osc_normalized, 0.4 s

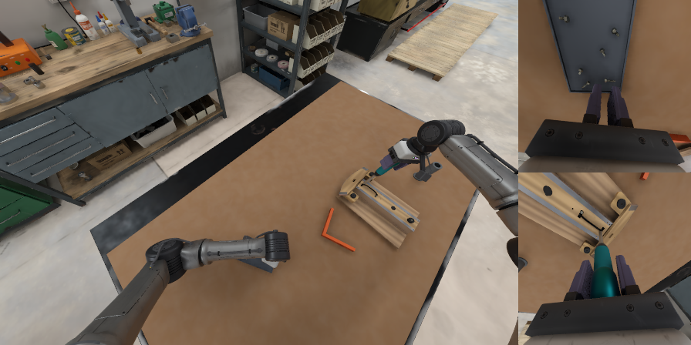R 577 -483 227, 3 15 -99, -2 99 15, 36. L 296 -51 43, 0 0 -100, 88 -48 0, 14. Base. Head 0 60. Camera 228 1 766, 50 0 -86, 0 -100 0

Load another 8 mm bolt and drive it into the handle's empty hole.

[0.000, -0.181, -0.053, 0.296, 0.003, 0.006, 1.00, 0.000, 0.000, 0.000, 0.000, 0.000, 0.000, 0.71, -0.001, -0.001, -0.001, 0.000, 0.000]
